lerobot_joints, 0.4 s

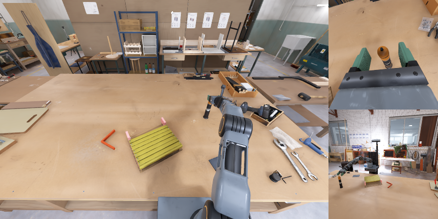R joints 20 61 55 99 17 74, 806 -218 997, 93 -3 -37, -3 -100 0, 70. Torso joints 495. Base. Camera 25 167 1532, 76 1 -65, 1 -100 0
{"j1.pos": 20.4, "j2.pos": 61.0, "j3.pos": 54.6, "j4.pos": 98.5, "j5.pos": 17.3, "j6.pos": 74.3, "grip.pos": 75, "t1.pos": 494.8, "forward.pos": 0.0, "left.pos": 0.0, "turn_left.pos": 0.0}

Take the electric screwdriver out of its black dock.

{"j1.pos": 19.5, "j2.pos": 67.7, "j3.pos": 45.8, "j4.pos": 92.4, "j5.pos": 16.4, "j6.pos": 81.0, "grip.pos": 58, "t1.pos": 494.8, "forward.pos": 0.0, "left.pos": 0.0, "turn_left.pos": 0.0}
